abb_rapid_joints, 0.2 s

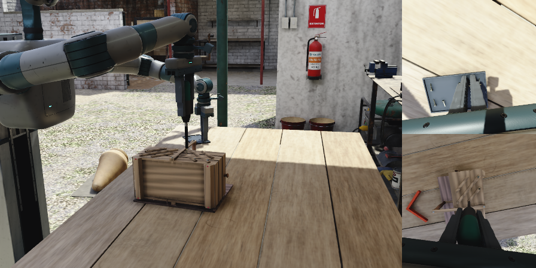R joints 100 24 -84 92 -80 99 -91, 621 -85 1061, 0 0 -100, -34 -94 0, 32. L joints 63 76 -78 90 -97 75 -129, 521 600 776, 0 0 -100, 59 -81 -1, 7. Torso joints 667. Base. Camera 962 -1292 1329, -23 94 -26, 97 23 -2
T_ROB_R: MoveAbsJ [100.4,24.2,-84.0,92.0,-80.3,99.5,-90.7], vmax, fine, tool0;
T_ROB_R: g_MoveTo 32.4;
T_ROB_L: MoveAbsJ [62.6,75.6,-78.0,89.9,-97.1,75.2,-129.3], vmax, fine, tool0;
T_ROB_L: g_MoveTo 7.2;
Set_torso [667.5];
Set_base [0.0,0.0,0.0];

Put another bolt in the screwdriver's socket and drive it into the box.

T_ROB_R: MoveAbsJ [100.0,24.4,-84.2,92.3,-80.7,99.1,-90.7], vmax, fine, tool0;
T_ROB_R: g_MoveTo 22.5;
T_ROB_L: g_MoveTo 8.6;
Set_base [0.0,-0.1,0.0];
